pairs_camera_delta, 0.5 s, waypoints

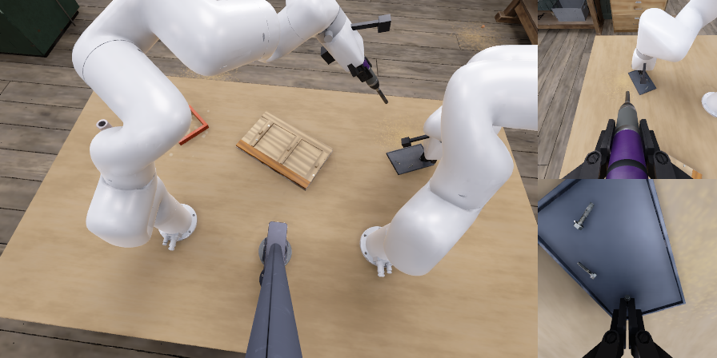R 576 -83 868, 20 44 87, 18 -89 41, 2. L 257 -303 653, 72 36 59, -12 91 -41, 29. Camera 785, 0 -41 -91

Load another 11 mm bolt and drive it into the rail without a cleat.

R: position x=-3 y=-9 z=-17 rotation rx=-0.1 ry=+0.0 rz=+0.0 grip=-2 | L: position x=+0 y=+0 z=-1 rotation rx=+0.0 ry=+0.1 rz=-0.1 grip=-29
